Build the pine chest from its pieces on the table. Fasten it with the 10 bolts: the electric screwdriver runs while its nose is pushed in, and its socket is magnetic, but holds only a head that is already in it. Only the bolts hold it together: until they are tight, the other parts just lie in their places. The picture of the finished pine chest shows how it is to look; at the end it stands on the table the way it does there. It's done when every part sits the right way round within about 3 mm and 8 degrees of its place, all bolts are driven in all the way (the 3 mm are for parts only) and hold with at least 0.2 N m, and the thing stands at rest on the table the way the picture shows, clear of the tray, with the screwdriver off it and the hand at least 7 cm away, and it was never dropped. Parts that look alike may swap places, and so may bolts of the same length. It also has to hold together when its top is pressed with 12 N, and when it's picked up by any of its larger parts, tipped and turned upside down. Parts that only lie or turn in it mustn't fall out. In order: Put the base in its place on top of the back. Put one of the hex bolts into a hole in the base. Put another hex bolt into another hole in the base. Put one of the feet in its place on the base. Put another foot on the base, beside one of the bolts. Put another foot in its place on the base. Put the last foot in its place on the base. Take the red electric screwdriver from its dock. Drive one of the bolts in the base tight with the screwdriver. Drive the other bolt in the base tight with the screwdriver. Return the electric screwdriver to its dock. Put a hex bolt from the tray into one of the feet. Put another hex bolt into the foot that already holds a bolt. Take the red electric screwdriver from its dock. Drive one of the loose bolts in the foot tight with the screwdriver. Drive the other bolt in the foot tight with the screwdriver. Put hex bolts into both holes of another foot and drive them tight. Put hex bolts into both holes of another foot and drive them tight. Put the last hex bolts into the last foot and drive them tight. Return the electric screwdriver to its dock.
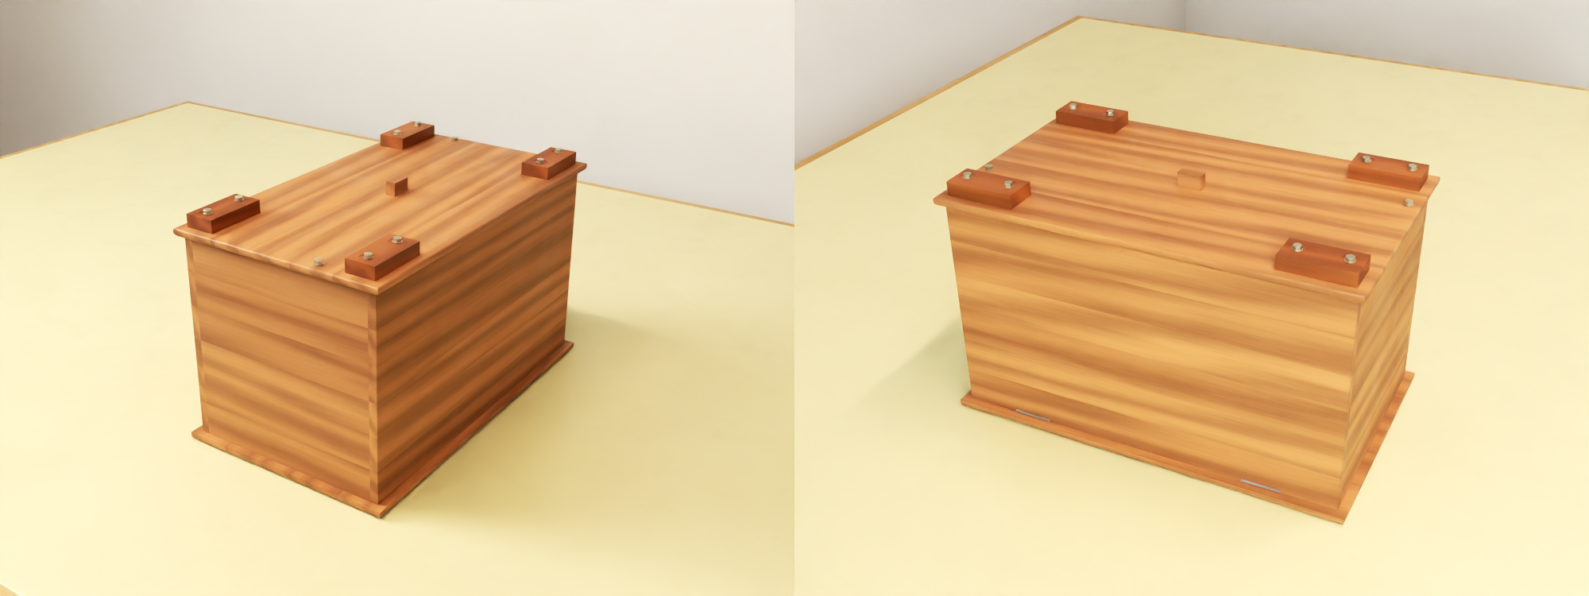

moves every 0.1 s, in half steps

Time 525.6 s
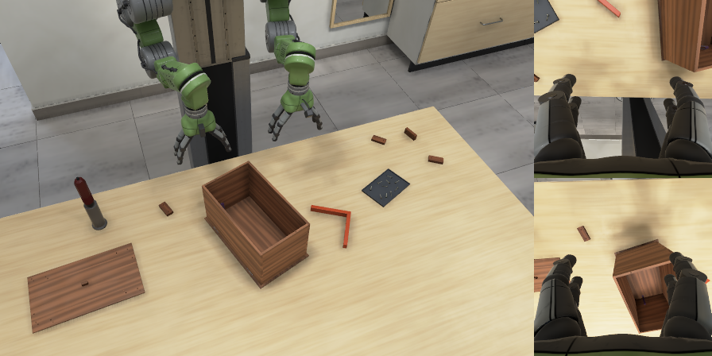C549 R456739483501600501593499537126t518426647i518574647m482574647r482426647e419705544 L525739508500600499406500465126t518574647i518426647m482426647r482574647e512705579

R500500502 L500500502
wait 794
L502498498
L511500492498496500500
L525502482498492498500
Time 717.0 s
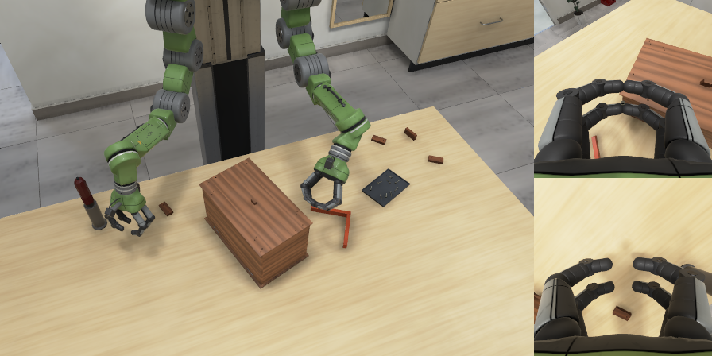C549 R405776436493597476405501531025t518480631i518520630m482520631r482480630e428734525 L535746436459555428413501550000t518507630i518494629m482493630r482507630e537719553

L445492452446498530500
L452502460449498528500
L466510470455498525500m500501499
L479516480464498520500
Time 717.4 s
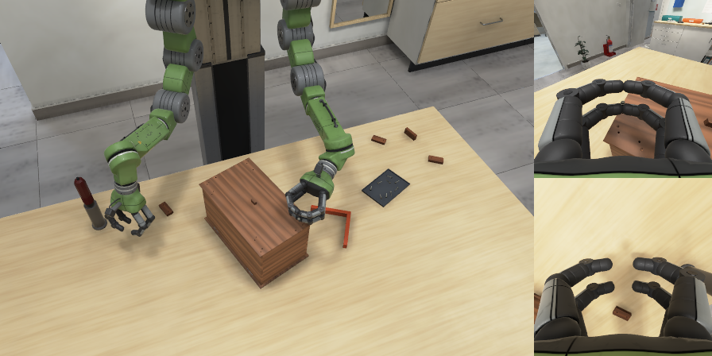C549 R405776436493597476405501531025t518480631i518520630m482520631r482480630e428734525 L524745426451519415413501550000t518507630i518494629m482493630r482507630e534729554

L491516490478498513500t500498499m500502499
L498512498489498508500
hold
hold
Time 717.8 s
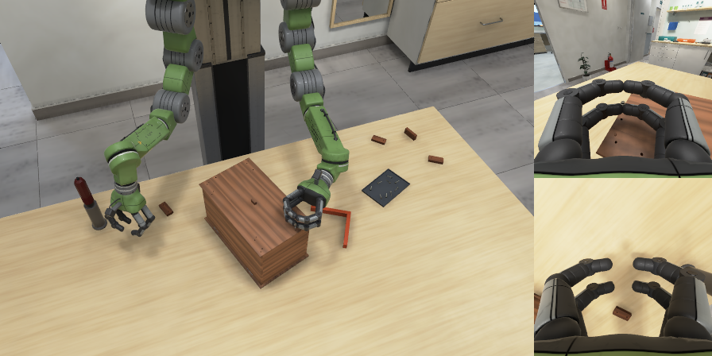C549 R405776436493597476405501531025t518480631i518520630m482520631r482480630e428734525 L523747425451507413413500549000t518507630i518494630m482493630r482507630e534733553

hold
L500500502
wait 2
L502498502
L502498502498500500500
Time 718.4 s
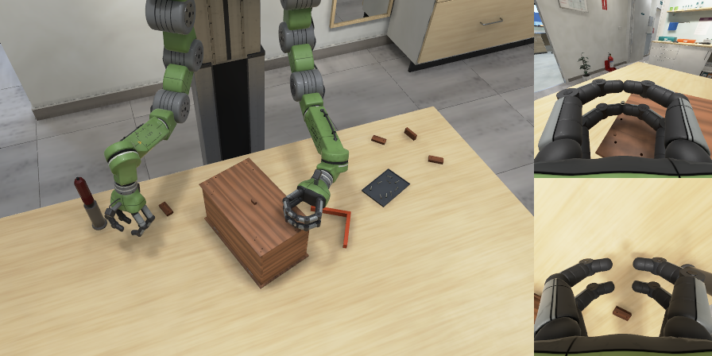C549 R405776436493597476405501531025t518480631i518520630m482520631r482480630e428734525 L523747425451506413413500549000t518507630i518494630m482493630r482507630e534733553

hold
hold
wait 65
L502500502
L503510505
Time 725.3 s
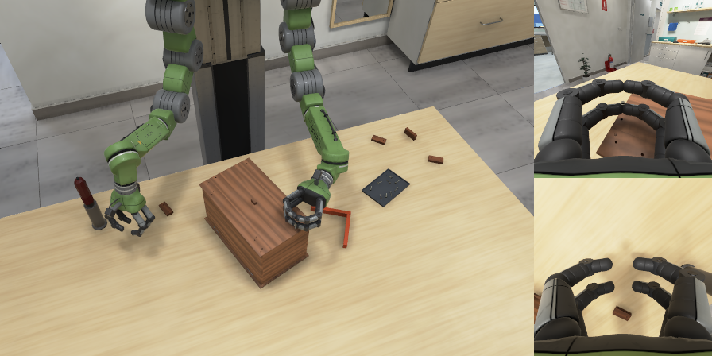C549 R405776436493597476405501531025t518480631i518520630m482520631r482480630e428734525 L523747425451506413413501549000t518507630i518494630m482493630r482507630e534733553

L503518505
L503514505
hold
hold
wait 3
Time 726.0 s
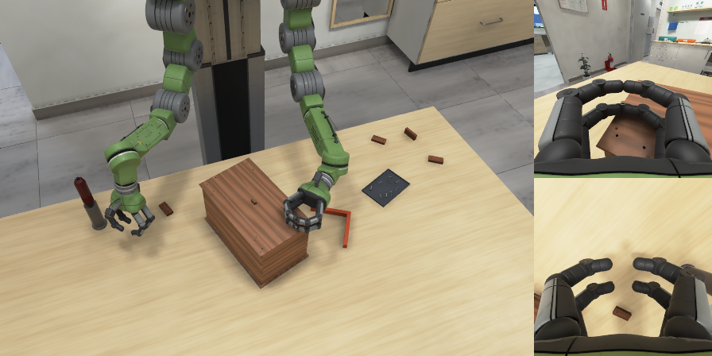C549 R405776436493597476405501531025t518480631i518520630m482520631r482480630e428734525 L524750425451506413413501549000t518507630i518494630m482493630r482507630e534734553

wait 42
L500502502
L500504502
L502504502
hold
